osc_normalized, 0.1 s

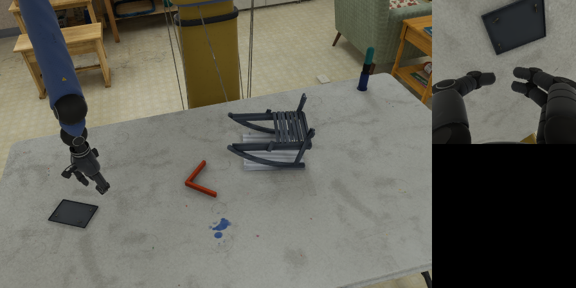R 778 -594 90, -13 -5 -99, -77 -63 13, 30, tips 0 -27 158, 15 26 160, -15 25 160. Base. Camera 1745 -294 1038, -74 11 -66, 21 98 -7

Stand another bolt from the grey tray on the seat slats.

[0.020, -0.138, -0.049, -0.002, 0.008, 0.013, 0.60, 0.000, 0.000, 0.000, 0.000, 0.000, 0.000, 0.000, 0.000, 0.000, 0.000, 0.000, 0.000]
